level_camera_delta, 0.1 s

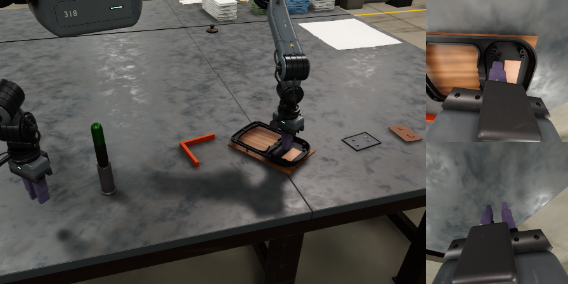R -446 666 737, 0 100 0, 87 0 -49, 22. L 252 732 1064, 7 100 6, 65 0 -76, 0. Base. Camera 758, 0 56 83, 100 0 0

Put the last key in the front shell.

R500500500 L499499500 B500500500
